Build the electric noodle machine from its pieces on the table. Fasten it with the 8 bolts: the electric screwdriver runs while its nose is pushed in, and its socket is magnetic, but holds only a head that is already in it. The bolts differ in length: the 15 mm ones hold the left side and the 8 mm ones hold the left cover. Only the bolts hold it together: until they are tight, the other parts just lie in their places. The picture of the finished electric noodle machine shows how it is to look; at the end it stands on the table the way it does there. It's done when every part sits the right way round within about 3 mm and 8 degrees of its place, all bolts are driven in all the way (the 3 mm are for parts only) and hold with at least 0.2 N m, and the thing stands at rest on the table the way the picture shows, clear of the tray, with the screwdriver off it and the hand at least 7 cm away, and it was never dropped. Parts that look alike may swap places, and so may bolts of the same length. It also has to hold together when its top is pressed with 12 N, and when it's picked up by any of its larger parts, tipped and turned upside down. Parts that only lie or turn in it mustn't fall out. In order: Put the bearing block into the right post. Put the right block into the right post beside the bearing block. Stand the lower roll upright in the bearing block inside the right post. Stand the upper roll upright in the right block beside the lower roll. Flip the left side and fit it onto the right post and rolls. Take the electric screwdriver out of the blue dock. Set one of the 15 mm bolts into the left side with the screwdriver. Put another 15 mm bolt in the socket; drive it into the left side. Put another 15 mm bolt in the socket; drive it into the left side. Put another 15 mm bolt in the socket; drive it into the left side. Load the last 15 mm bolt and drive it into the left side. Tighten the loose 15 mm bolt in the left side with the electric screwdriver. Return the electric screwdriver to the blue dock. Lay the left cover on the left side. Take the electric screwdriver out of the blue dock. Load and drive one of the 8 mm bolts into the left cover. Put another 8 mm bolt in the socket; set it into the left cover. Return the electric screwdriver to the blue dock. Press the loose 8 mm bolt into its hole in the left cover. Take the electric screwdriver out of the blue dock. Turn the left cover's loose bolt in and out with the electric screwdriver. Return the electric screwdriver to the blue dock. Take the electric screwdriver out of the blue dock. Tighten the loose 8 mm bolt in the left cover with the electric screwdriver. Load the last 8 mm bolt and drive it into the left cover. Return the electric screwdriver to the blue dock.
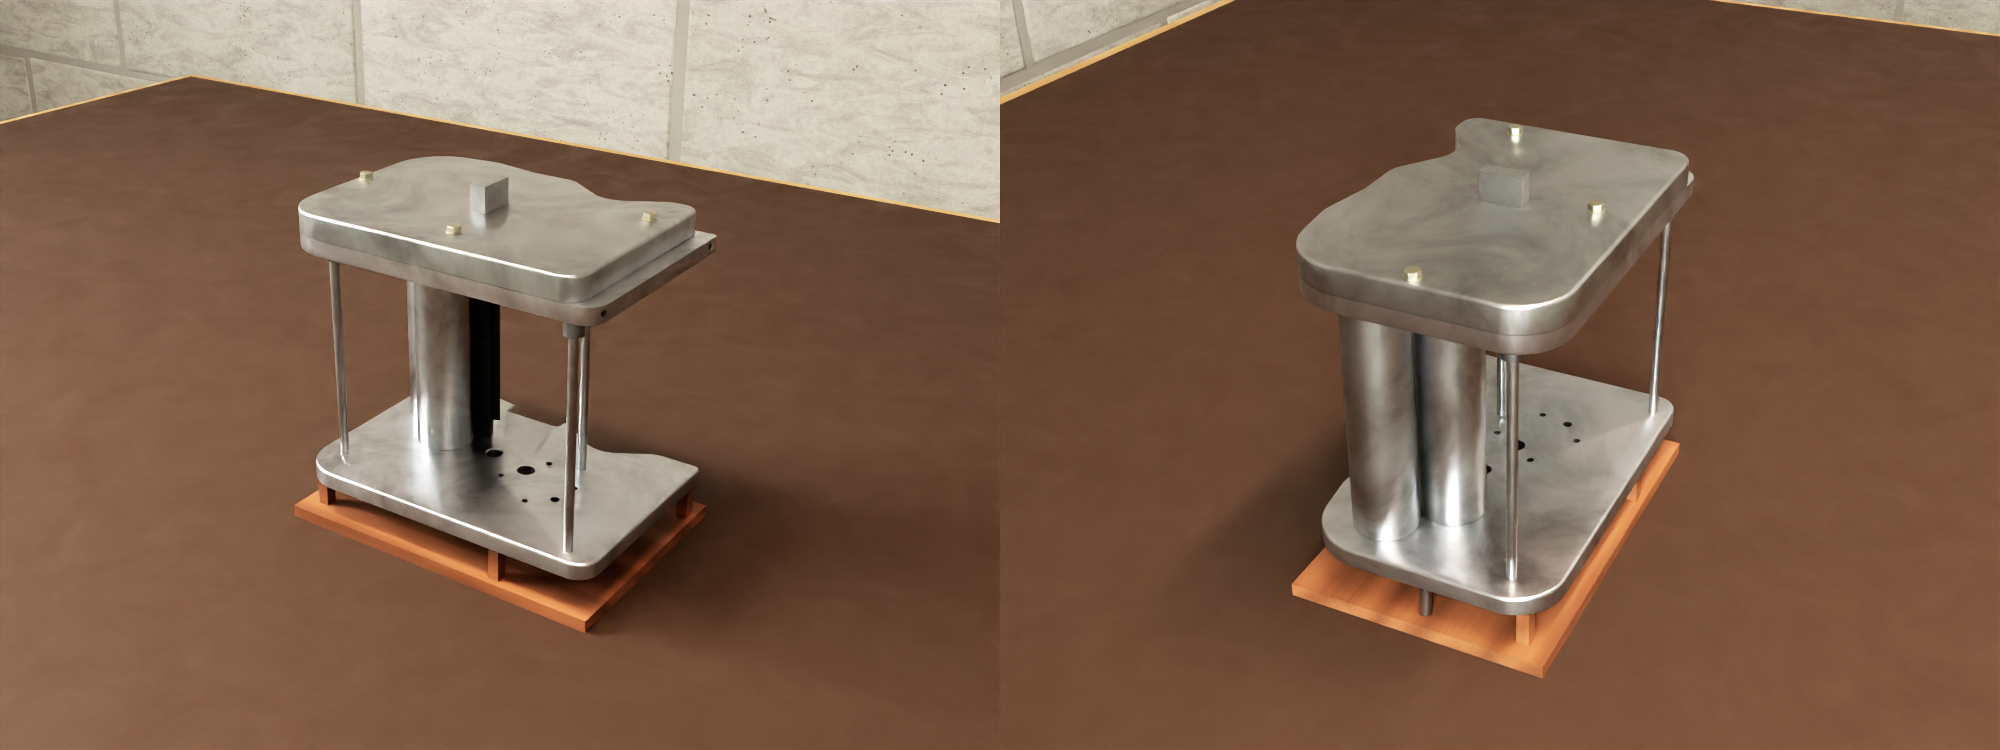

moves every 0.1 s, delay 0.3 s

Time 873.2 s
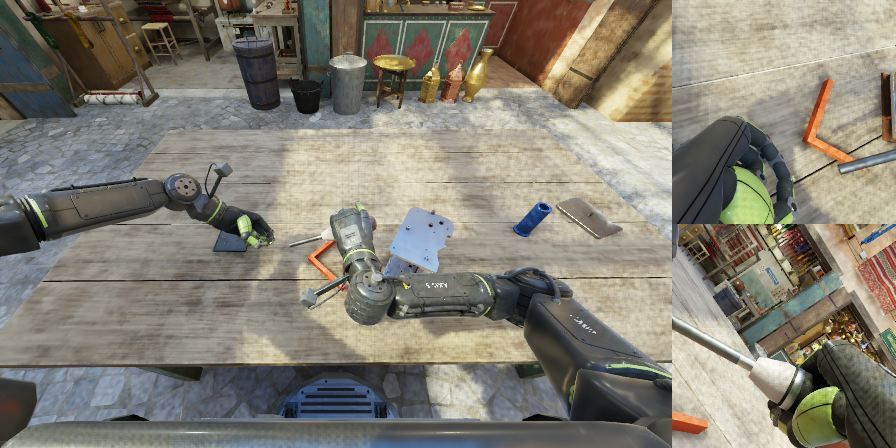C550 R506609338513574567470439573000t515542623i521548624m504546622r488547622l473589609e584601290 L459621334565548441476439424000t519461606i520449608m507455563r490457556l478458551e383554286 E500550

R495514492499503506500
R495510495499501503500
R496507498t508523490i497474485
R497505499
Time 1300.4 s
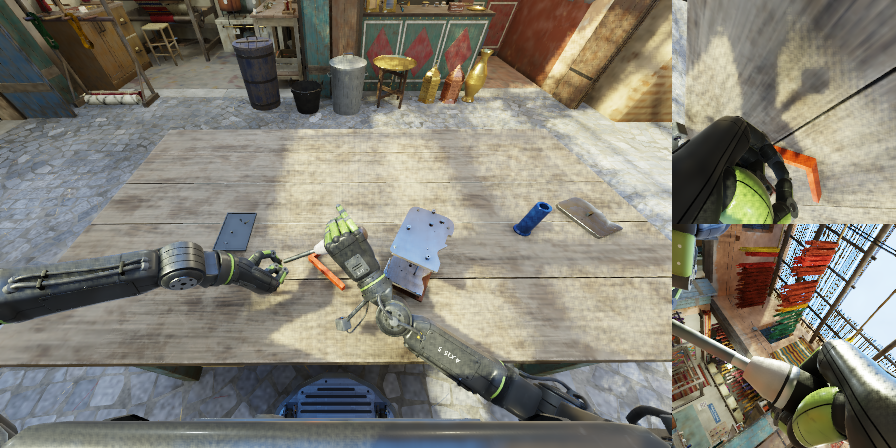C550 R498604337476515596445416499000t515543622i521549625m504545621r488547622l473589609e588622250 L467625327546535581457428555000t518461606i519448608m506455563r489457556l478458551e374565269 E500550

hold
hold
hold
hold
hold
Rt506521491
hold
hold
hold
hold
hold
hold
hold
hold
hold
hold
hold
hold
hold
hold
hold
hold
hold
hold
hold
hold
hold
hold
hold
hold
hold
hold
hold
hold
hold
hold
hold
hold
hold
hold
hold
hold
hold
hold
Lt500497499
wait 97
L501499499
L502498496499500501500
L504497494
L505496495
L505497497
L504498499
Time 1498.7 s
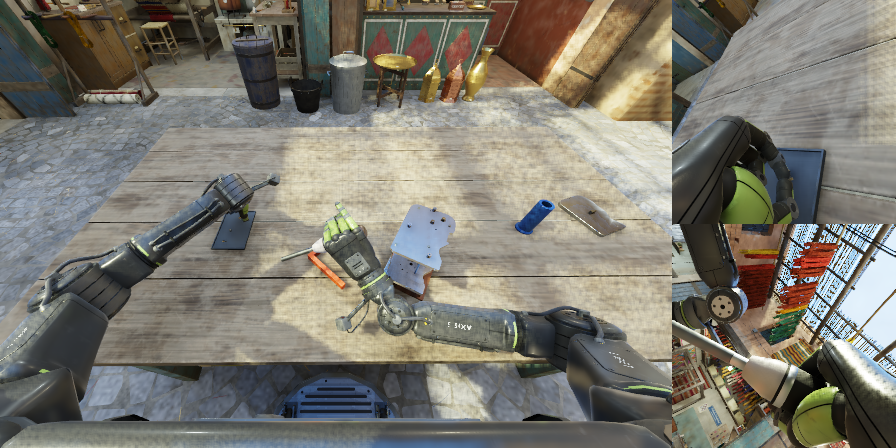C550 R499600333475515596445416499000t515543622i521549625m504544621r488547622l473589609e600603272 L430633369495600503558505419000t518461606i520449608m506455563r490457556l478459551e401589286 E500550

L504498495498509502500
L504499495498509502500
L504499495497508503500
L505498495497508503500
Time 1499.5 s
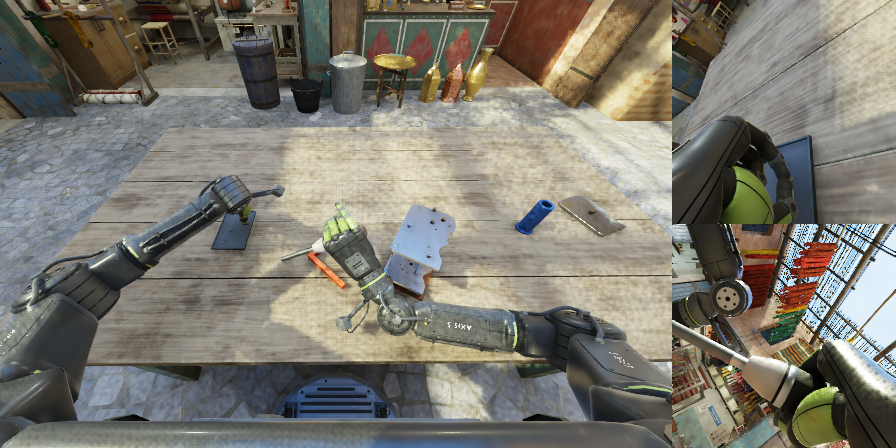C550 R499600333475515596445416499000t515543622i521549625m504544621r488547622l473589609e600603272 L434633365486599497534502406000t518461606i520449608m506455563r490457556l478459551e398587285 E500550

L503497495498508502500
L503498495498509503500
L504498495498509503500
L504498495497508503500
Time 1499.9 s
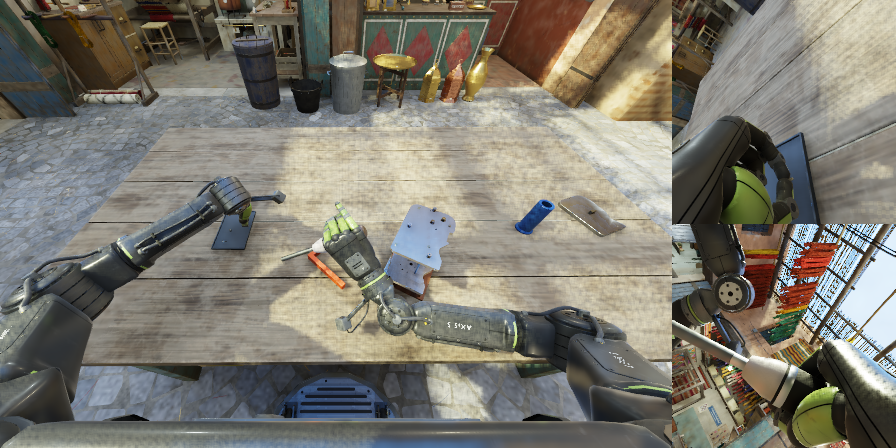C550 R499600333475515596445416498000t515543622i521549625m504544621r488547622l473589609e600603272 L434632364482598497523501403000t518461606i520449608m506455563r490457556l478459551e397586284 E500550

L504497495497508503500
L503498495498509503500
L503498495498509503500
L503497495498509503500
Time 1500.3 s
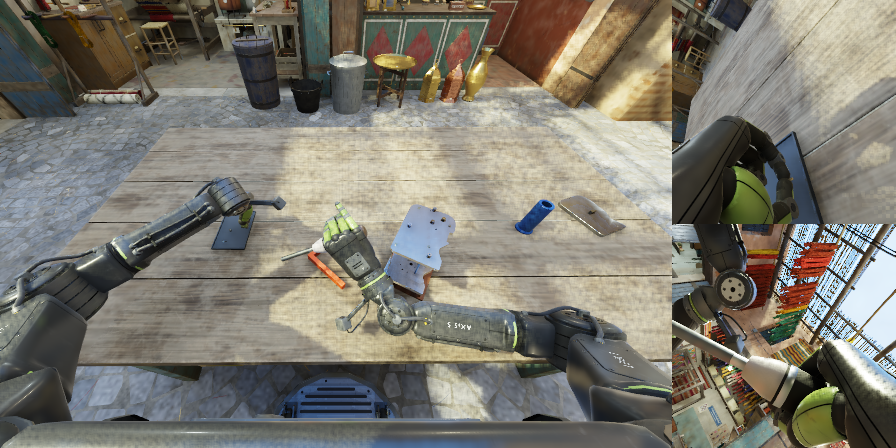C550 R499600333475515596445416498000t515543622i521549625m504544621r488547622l473589609e600603272 L436631362477597496511498401000t518461606i520449608m506455563r490457556l478459551e396585284 E500550

L503496495498508502500
L503497494499508502500e496494500
L503497494499509503500
L504498494499509503500
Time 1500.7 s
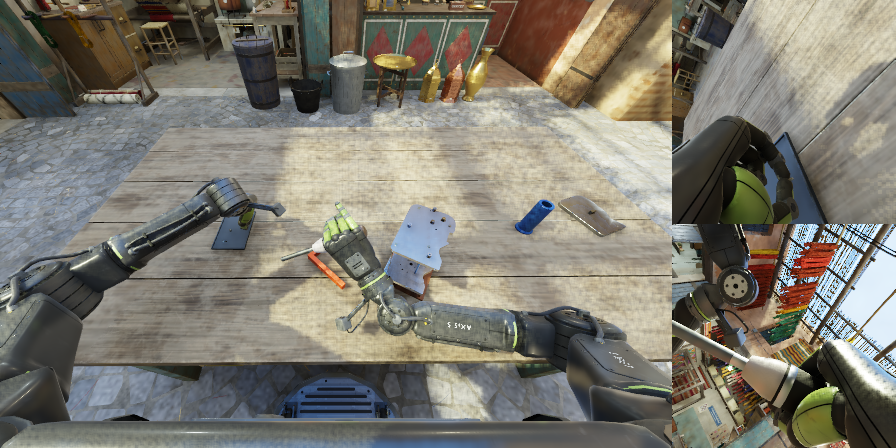C550 R499600333475515596445416498000t515543622i521549625m504544621r488547622l473589609e600603272 L437631360472596496497495400000t518461606i520449608m506455563r490457556l478459551e395584284 E500550

L504498494499509503500
L504498494499508503500
L504498494499508503500
L504498494499509503500
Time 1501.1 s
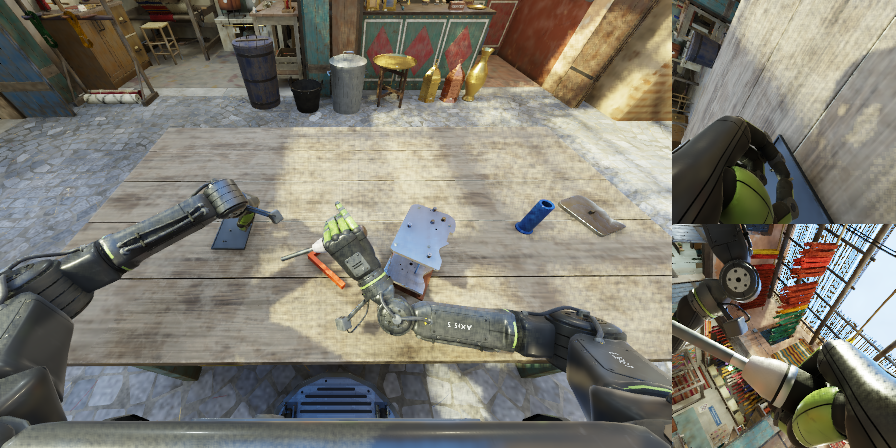C550 R499600333475515596445416499000t515543622i521549625m504544621r488547622l473589609e600603272 L438630358468595498485493401000t518461606i520449608m506455563r490457556l478459551e393582283 E500550

L503497495499509503500
L503496495499509503500
L504497495499509503500
L504498494499509503500
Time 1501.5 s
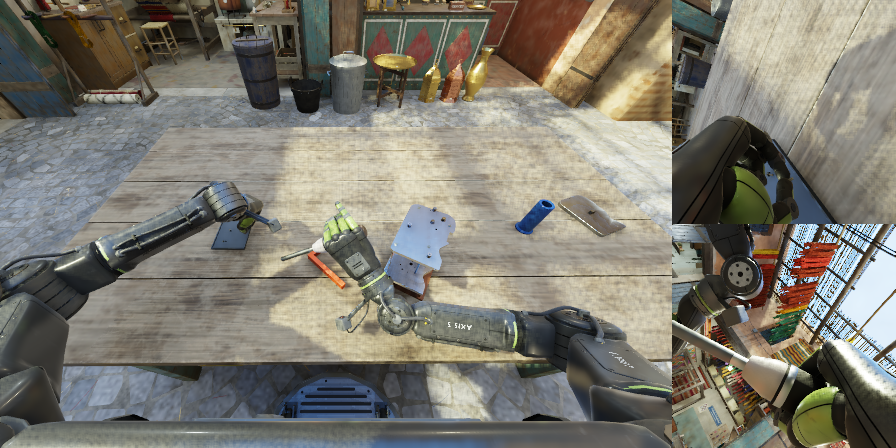C550 R499600333475515596445416499000t515543622i521549625m504544621r488547622l473589609e600603272 L439630356464593501473490404000t518461606i520449608m506455563r490457556l478459551e392581283 E500550

L504498494499508503500
L504497494499508503500
L505497494499509503500
L504498495500509503500
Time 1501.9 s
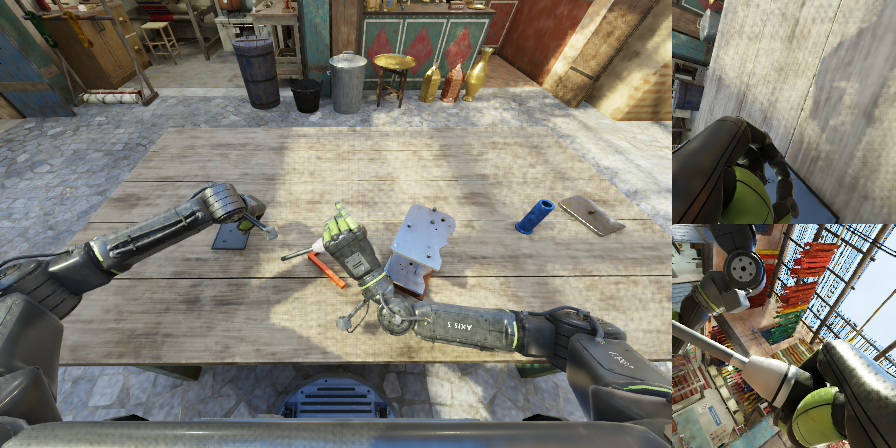C550 R499600333475515596445416499000t515543622i521549625m504544621r488547622l473589609e600603272 L440629354460591505461487409000t518461606i520449608m506455563r490457556l478459551e391580282 E500550

L503498495500509503500
L503497494499509503500
L503497494499509503500
L503497494499508503500
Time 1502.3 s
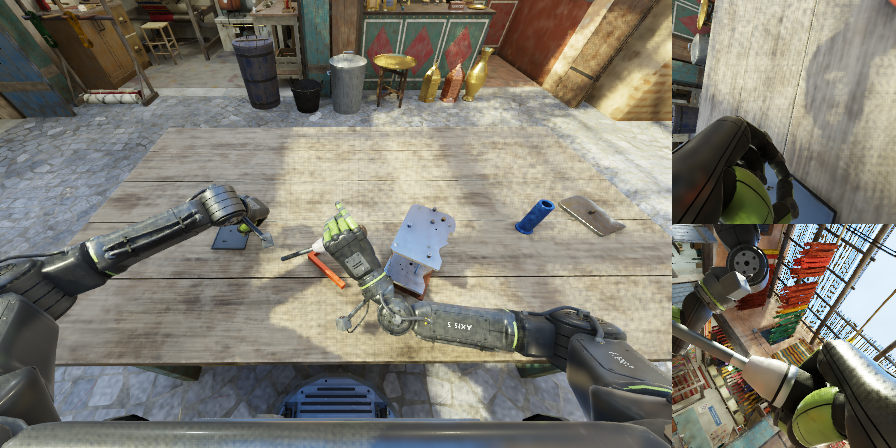C550 R499600333475515596445416499000t515543622i521549625m504544621r488547622l473589609e600603272 L442628352457590509450485415000t518461606i520449608m506455563r490457556l478459551e390579282 E500550

L503497494499508503500
L503497494499509503500
L503498494499509503500
L503499494500509503500
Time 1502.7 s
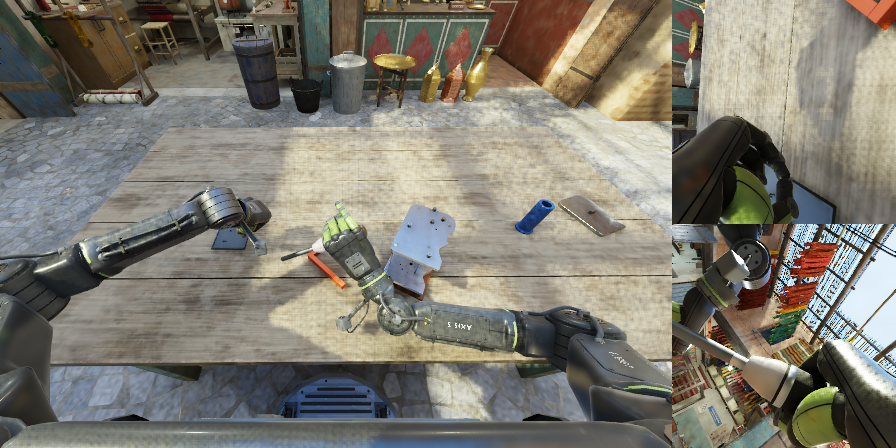C550 R499600333475515596445416499000t515543622i521549625m504544621r488547622l473589609e600603272 L443628350454588514440481422000t518461606i520449608m506455563r490457556l478459551e389578281 E500550

L504499494500509503500
L504498494500508503500
L504497494501508503500
L503497493501509503500
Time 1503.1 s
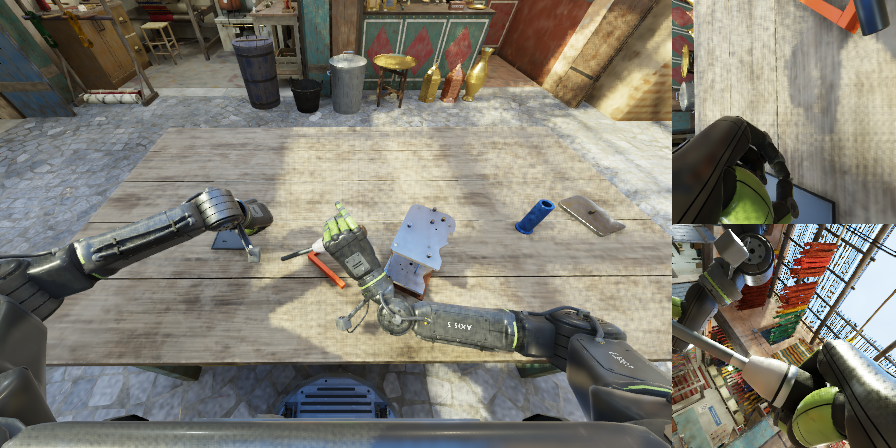C550 R499600333475515596445416499000t515543622i521549625m504544621r488547622l473589609e600603272 L444627349452586519431477431000t518461606i520449608m506455563r490457556l478459551e388577280 E500550

L503497493501509502500
L503497494500509502500
L503498494500509503500
L503498494501509503500e497494499
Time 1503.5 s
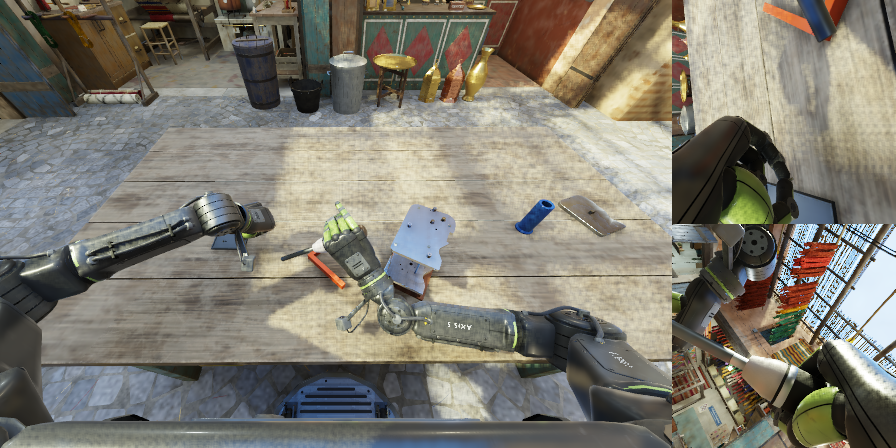C550 R499600333475515596445416499000t515543622i521549625m504544621r488547622l473589609e600603272 L445626346451583526424475440000t518461606i520449608m506455563r490457556l478459551e387576279 E500550

L503498494501509503500
L502498494501508503500
L503498494500509502500
L503498494500509502500
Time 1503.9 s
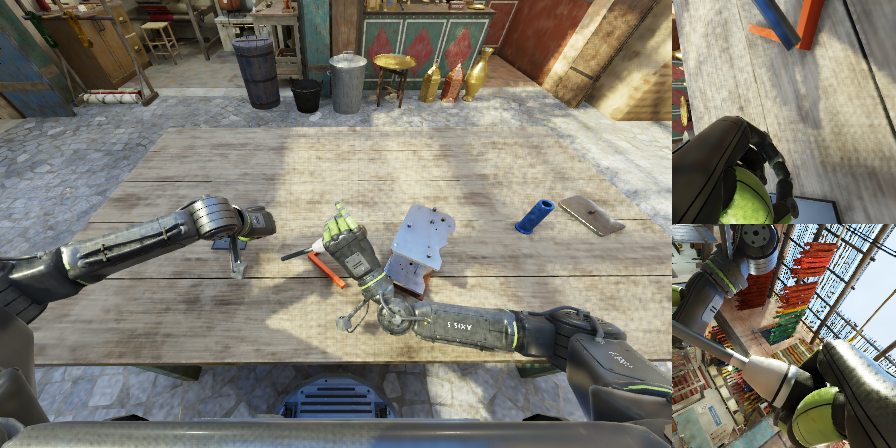C550 R499600333475515596445416499000t515543622i521549625m504544621r488547622l473589609e600603272 L447626344452581533418472450000t518461606i520449608m506455563r490457556l478459551e385574278 E500550

L503497494501509503500
L503497494501509503500
L503497494501509503500
L503497494500508503500
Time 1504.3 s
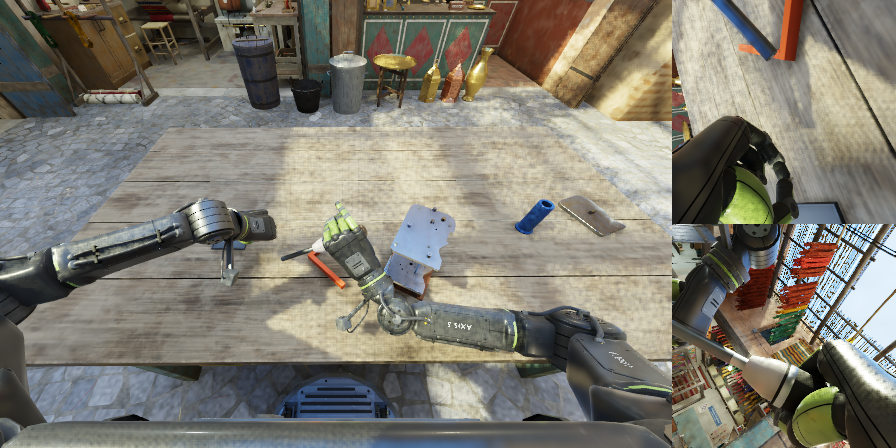C550 R499600333475515596445416498000t515543622i521549625m504544621r488547622l473589609e600603272 L448625343454579540413469461000t518461606i520449608m506455563r490457556l478459551e384573277 E500550

L503497494500508503500
L503497494501509503500
L503498493501509502500
L503498494501508502500
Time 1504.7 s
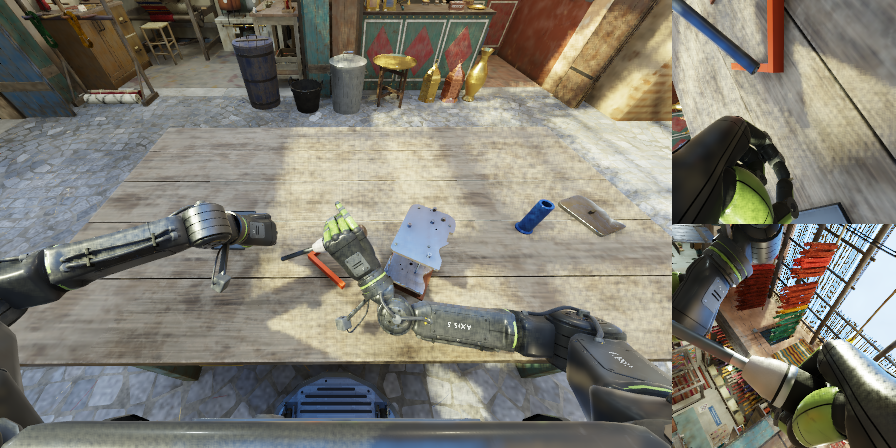C550 R499600333475515596445416498000t515543622i521549625m504544621r488547622l473589609e600603272 L449624341456577547410466473000t518461606i520449608m506455563r490457556l478459551e383571277 E500550

L502498496500506502500
hold
L501499499500500500500
hold
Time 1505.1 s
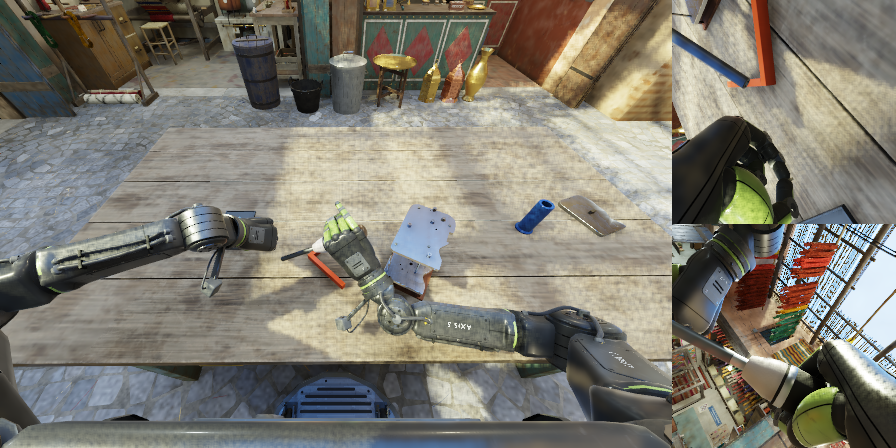C550 R499600333475515596445416498000t515543622i521549625m504544621r488547622l473589609e600603272 L450624339460574553409462484000t518461606i520449608m506455563r490457556l478459551e382570275 E500550

hold
hold
Li501505496
hold
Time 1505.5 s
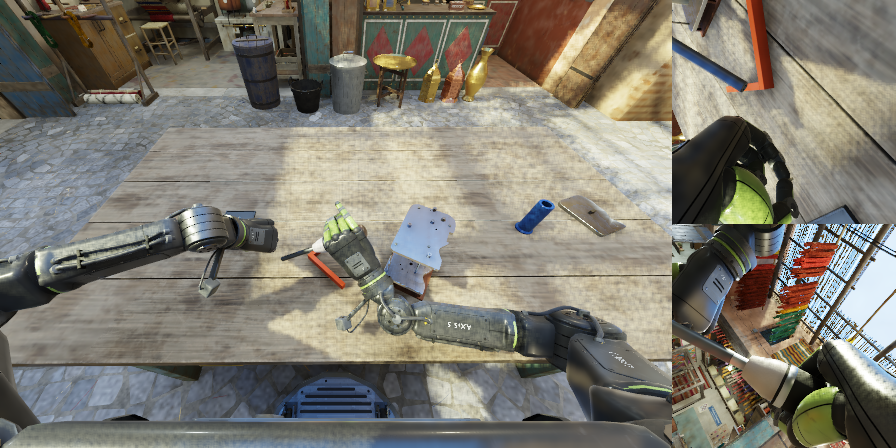C550 R499600333475515596445416499000t515543622i521549625m504544621r488547622l473589609e600603272 L450624338460574554409462486000t518461606i520449608m506455563r490457556l478459551e382570275 E500550

hold
hold
L501499497501503501500
L501498495501507502500
L501498494502509502500
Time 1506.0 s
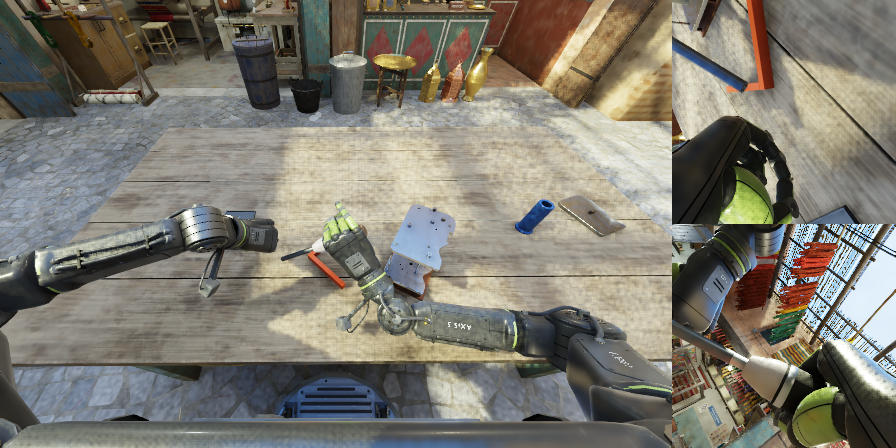C550 R499600333475515596445416499000t515543622i521549625m504544621r488547622l473589609e600603272 L450624338460574554409462486000t518461606i520449608m506455563r490457556l478459551e382570275 E500550

L502497494502509502500
L503497493502509502500
L503497493502509502500
L503498493502509502500
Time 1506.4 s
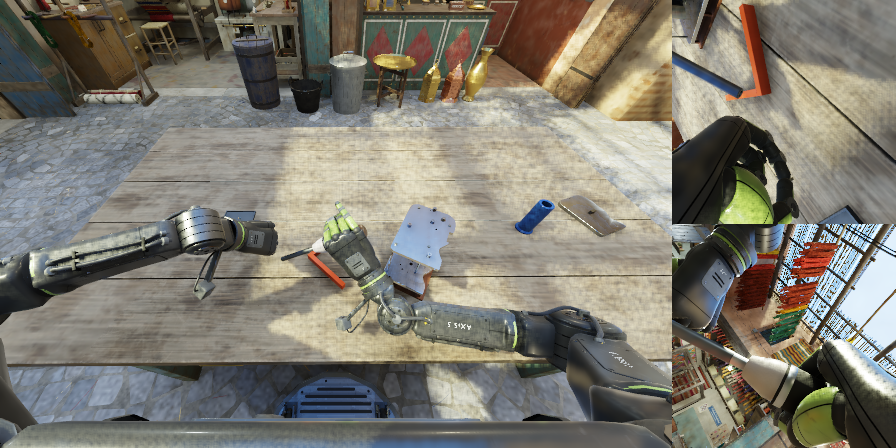C550 R499600333475515596445416499000t515543622i521549625m504544621r488547622l473589609e600603272 L451623337464573558409460492000t518461606i520449608m506455563r490457556l478459551e381570274 E500550

L502498494503509502500
L502498494503508502500
L503498494502508502500
L504498494502509502500
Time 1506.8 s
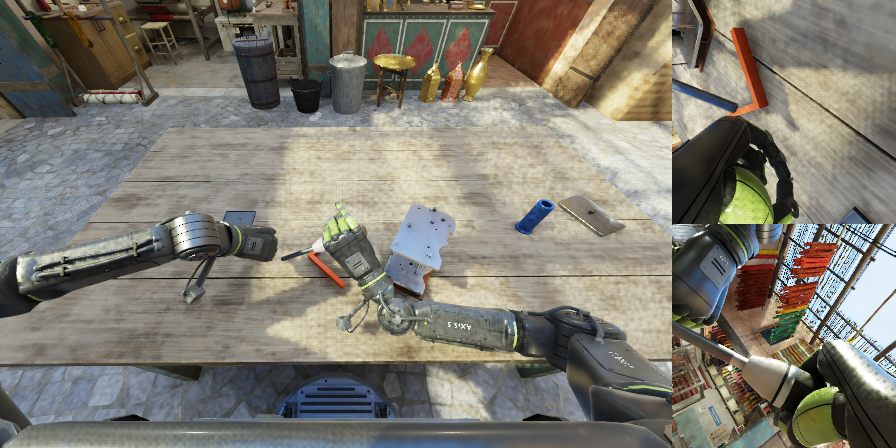C550 R499600333475515596445416499000t515543622i521549625m504544621r488547622l473589609e600603272 L452623335470570565410458503000t518461606i520449608m506455563r490457556l478459551e379568272 E500550

L503497494502509502500
L503497493502509502500
L503498494502509502500
L503498494502509502500
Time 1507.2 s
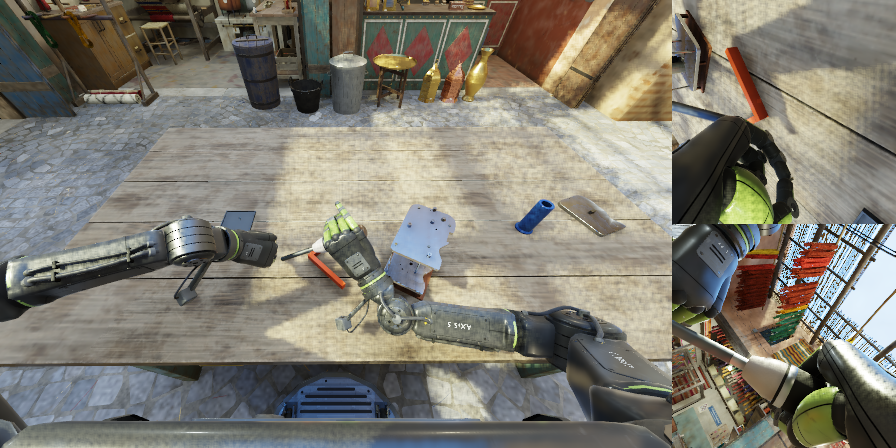C550 R499600333475515596445416499000t515543622i521549625m504544621r488547622l473589609e600603272 L453622333476566571412455513000t518461606i520449608m506455563r490457556l478459551e378568271 E500550

L503497494502509502500
L502497493503508502500
L502497494503508502500
L503498494502509502500
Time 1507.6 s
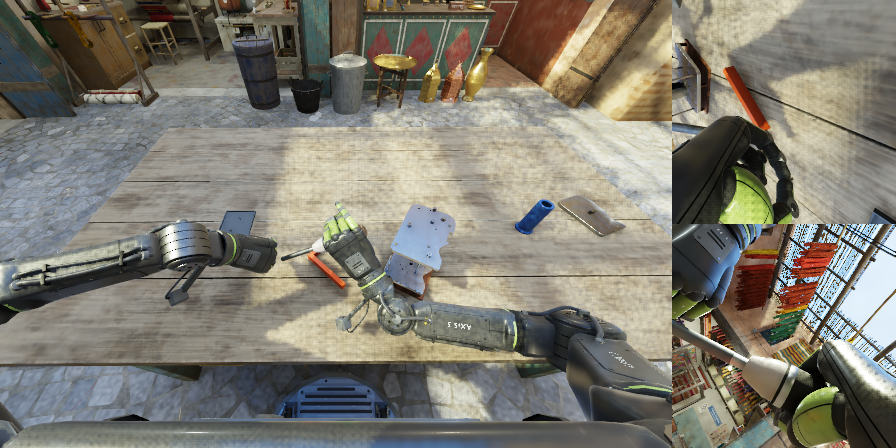C550 R499600333475515596445416499000t515543622i521549625m504544621r488547622l473589609e600603272 L455621331484564576416451523000t518461606i520449608m506455563r490457556l478459551e377566269 E500550

L502498494502509502500
L502498494503509502500
Rt505521491 L502498494503509502500
L502498494503508502500
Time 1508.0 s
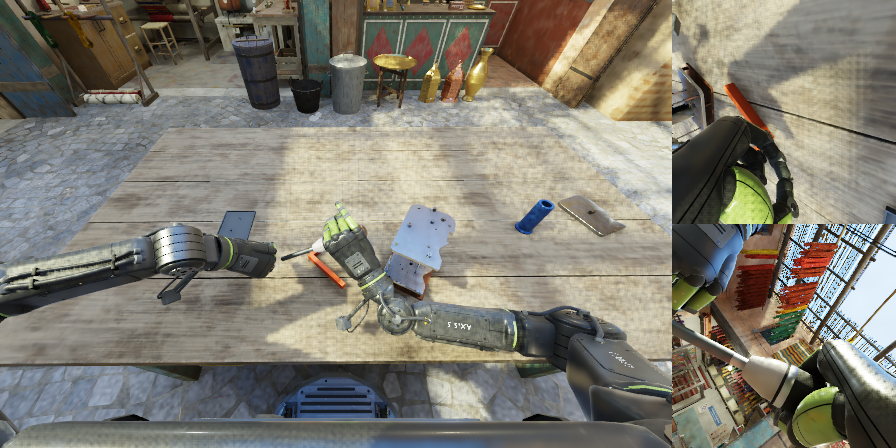C550 R499600333475515596445416498000t515543622i521549625m504544621r488547622l473589609e600603272 L456621329492560579421448532000t518461606i520449608m506455563r490457556l478459551e376565267 E500550

L502497494503508501500
L503497494504509501500
L503498494504509501500
L503498493504508501500
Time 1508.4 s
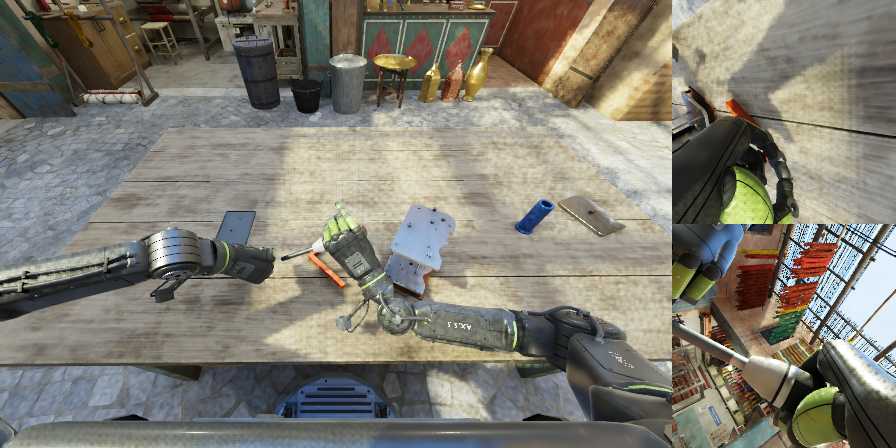C550 R499600333475515596445416499000t515543622i521549625m504544621r488547622l473589609e600603272 L457620327501557582427444540000t518461606i520449608m506455563r490457556l478459551e375564265 E500550

L503498493504508501500
L503498493504509501500
L502499493504509501500
L502498494504508501500
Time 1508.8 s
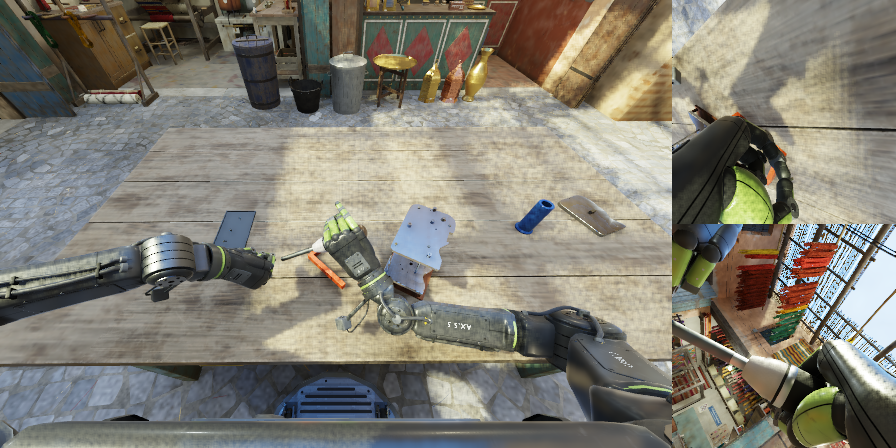C550 R499600333475515596445416499000t515543622i521549625m504544621r488547622l473589609e600603272 L458619324511552584433441545000t518461606i520449608m506455563r490457556l478459551e373563263 E500550

L503498494504508501500
L504497494504508501500
L503498495504508501500
L503498495504509501500
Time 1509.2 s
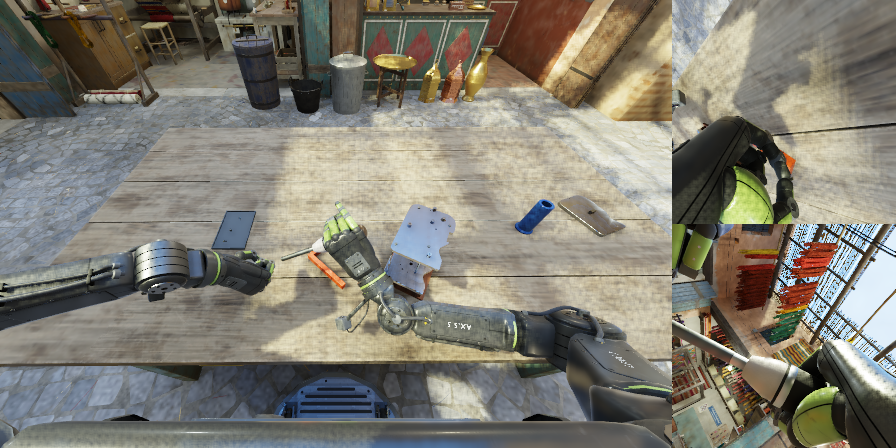C550 R499600333475515596445416498000t515543622i521549625m504544621r488547622l473589609e600603272 L459619322521548585440437550000t518461606i520449608m506455563r490457556l478459551e372562260 E500550

L503498494504509501500t501496499
L503497494504508500500
L503498494504508500500
L503499496503508501500
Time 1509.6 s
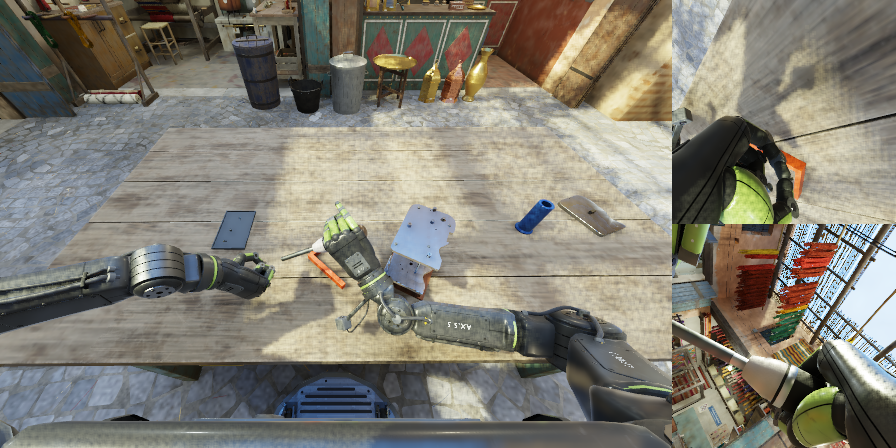C550 R499600333475515596445416499000t515543622i521549625m504544621r488547622l473589609e600603272 L461618320531543585447433553000t518461606i520449608m506455563r490457556l478459551e372561258 E500550

L504500499503507501500
L506501503503505501500
L507504507502504501500e504501511
L507504510
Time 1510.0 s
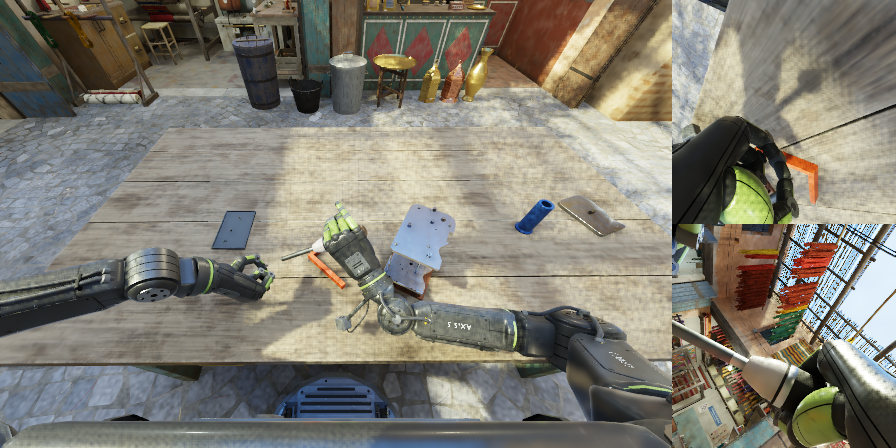C550 R499600333475515596445416498000t515543622i521549625m504544621r488547622l473589609e600603272 L462618318541538583454430555000t518461607i520448608m506455563r490457556l478459551e371560257 E500550

L508503511501502500500
L508503508500501500500
L506502507
L504500505
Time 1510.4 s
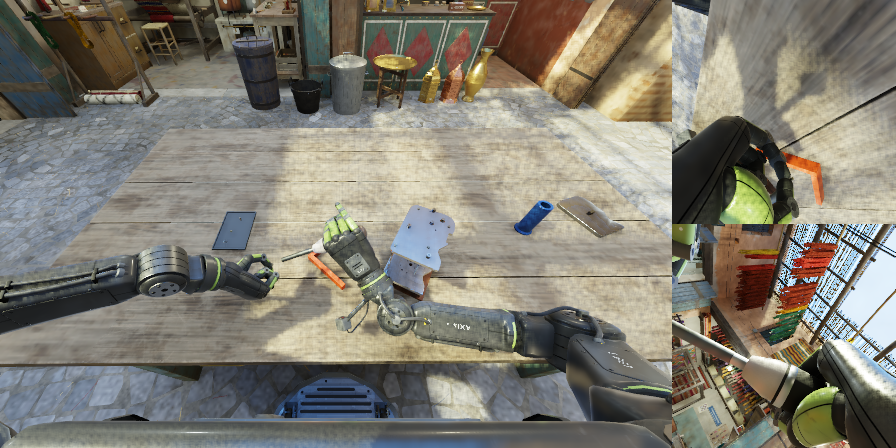C550 R497602336475515596445416498000t515543622i521549625m504544621r488547622l473589609e598604275 L463621323546536581459428556000t518461607i520448608m506455563r490457556l478459551e371563264 E500550

L503499502
L502498500
hold
hold
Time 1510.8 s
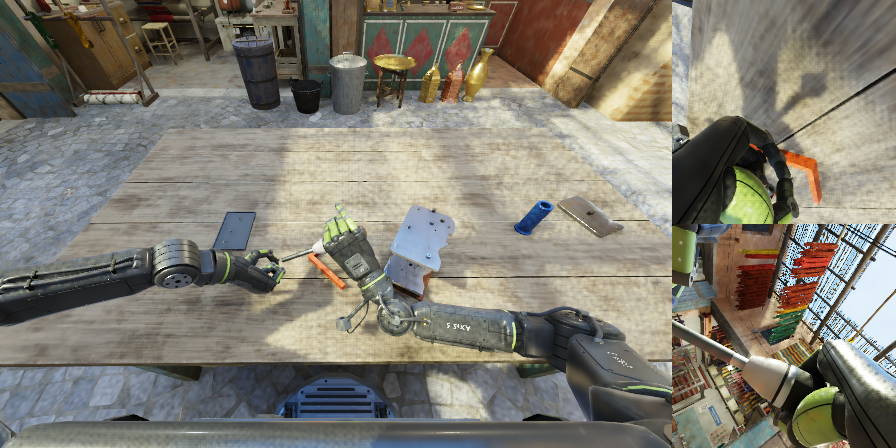C550 R497602336475515596445416499000t515543622i521549625m504544621r488547622l473589609e598605274 L466623327546536581459428556000t518461607i520448608m506455563r490457556l478459551e373565267 E500550

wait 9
Lt501496498
hold
hold
hold
hold
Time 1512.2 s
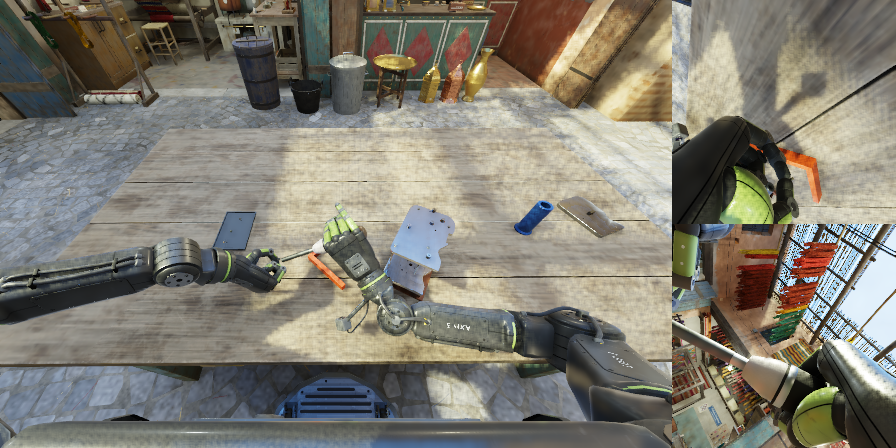C550 R497602336475515596445416499000t515543622i521549625m504544621r488547622l473589609e598605275 L466623327546536581459428556000t518461607i520448608m506455563r490457556l478459551e373565268 E500550

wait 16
Li500505497
hold
hold
hold
hold
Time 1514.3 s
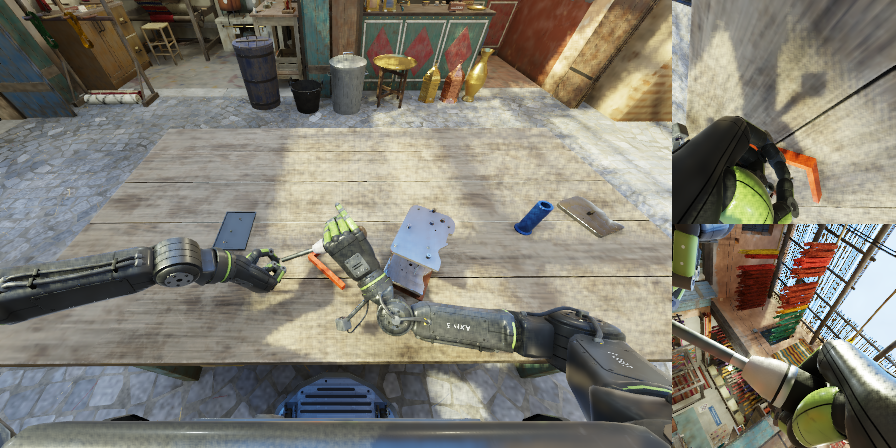C550 R497602336475515596445416499000t515543622i521549625m504544621r488547622l473589609e598605275 L466623327546536581459428556000t518461606i520448608m506455563r490457556l478459551e373565268 E500550

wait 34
Lt500496498
hold
hold
hold
hold
hold
hold
hold
hold
hold
hold
hold
hold
hold
hold
hold
hold
Li501505496
hold
hold
Lt500497498
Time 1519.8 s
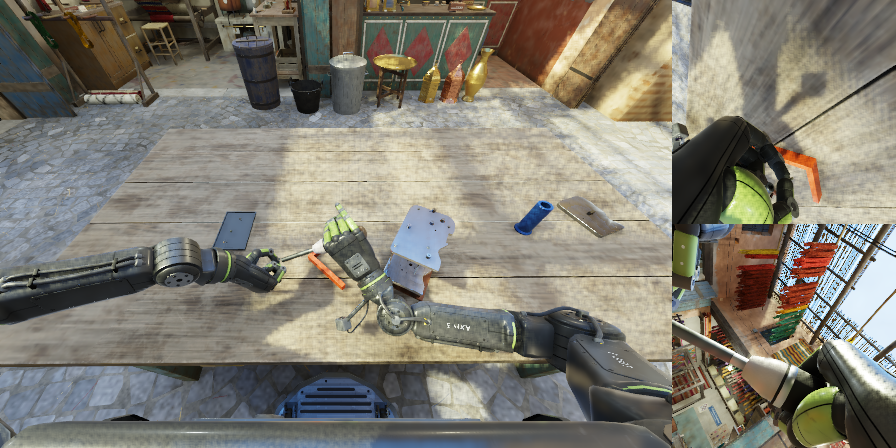C550 R497602336475515596445416499000t515543622i521549625m504544621r488547622l473589609e598605275 L466623327546536581459428556000t518461607i519448608m506455563r490457556l478459551e373565268 E500550

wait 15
Lt499496499
L501499499501501499500
L501499498503504497500
L502500496504506495500
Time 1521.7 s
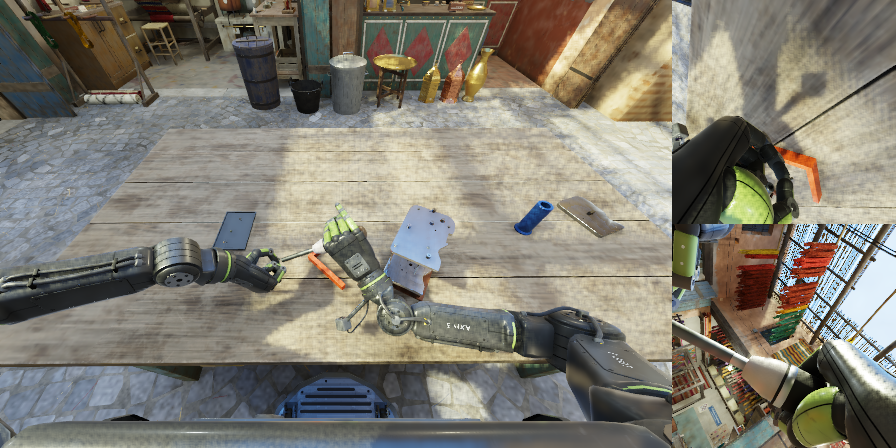C550 R497602336475515596445416499000t515543622i521549625m504544621r488547622l473589609e598605275 L466623327546536581459428556000t518461606i519449608m506455563r490457556l478459551e373565268 E500550

L502500496504507494500
L502500497504506495500
L503499498t500497498
L503498499
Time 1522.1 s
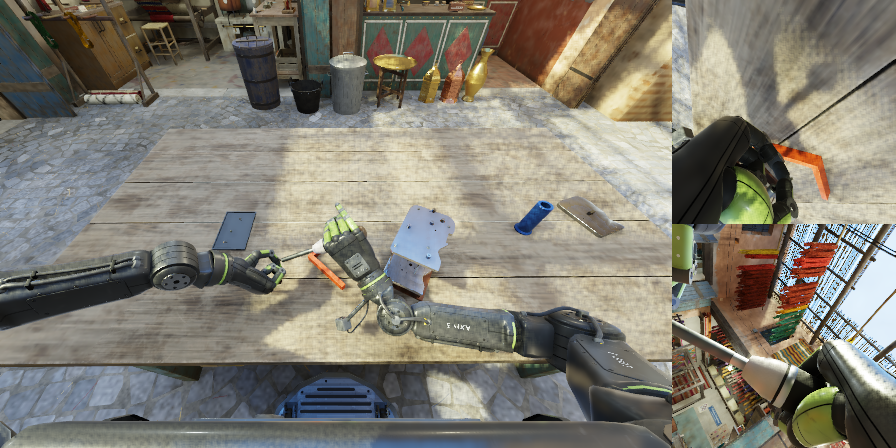C550 R497602336475515596445416499000t515543622i521549625m504544621r488547622l473589609e598605275 L467623326553531579459428556000t518461606i519448608m506455563r490457556l478459551e372565266 E500550

hold
hold
hold
hold
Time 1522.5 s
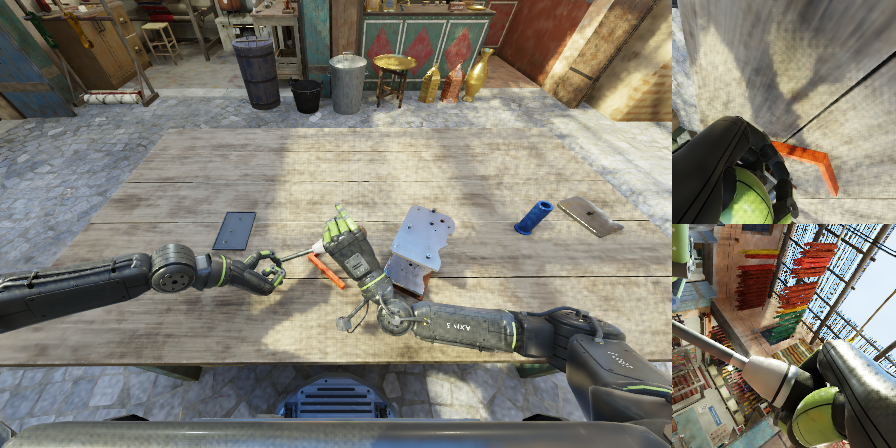C550 R497602336475515596445416499000t515543622i521549625m504544621r488547622l473589609e598605275 L468623326557527577458428556000t518461606i519448608m506455563r490457556l478459551e372565265 E500550

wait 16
L502499499
L503498499
L503497499
L502497499
L502498499
hold
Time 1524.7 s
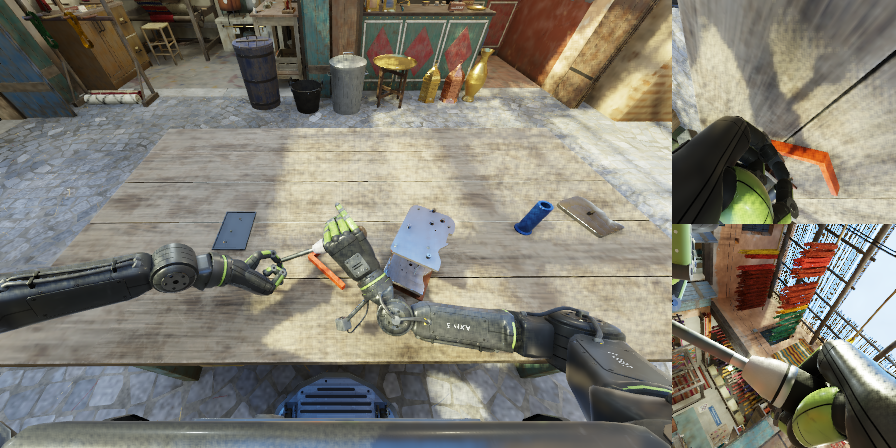C550 R497602336475515596445416499000t515543622i521549625m504544621r488547622l473589609e598605275 L468622326557527577459428556000t518461606i519448608m506455563r490457556l478459551e372565266 E500550

L502499500
hold
hold
hold
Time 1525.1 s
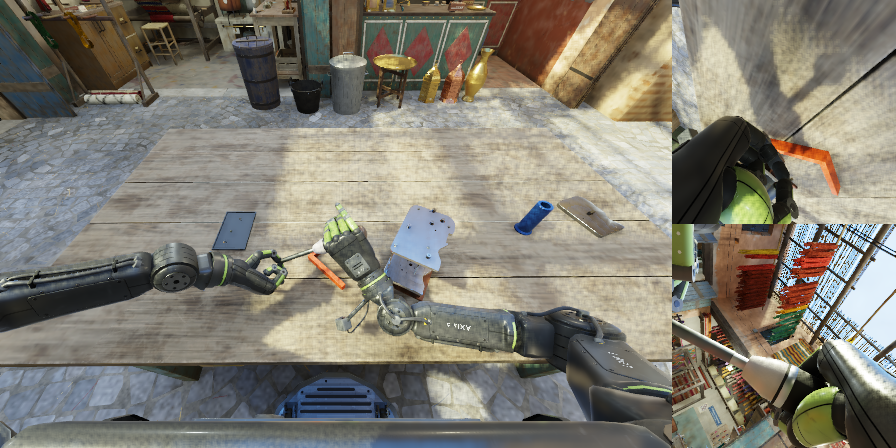C550 R497602336475515596445416499000t515543622i521549625m504544621r488547622l473589609e598605275 L469622326557527577459428556000t518461606i519448608m506455563r490457556l478459551e372565266 E500550

L501499500
hold
hold
hold
hold
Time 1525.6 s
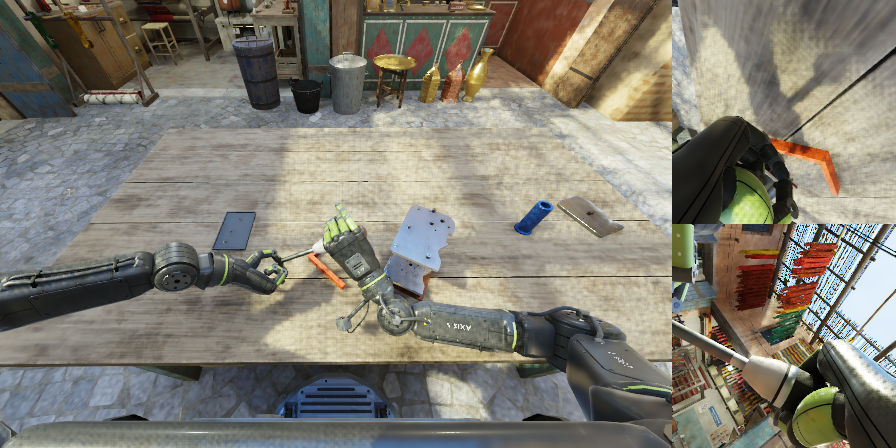C550 R497602336475515596445416499000t515543622i521549625m504544621r488547622l473589609e598605275 L469622326557527577458428556000t518461606i519448608m506455563r490457556l478459551e372565266 E500550

hold
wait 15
L500498499
L500498498
hold
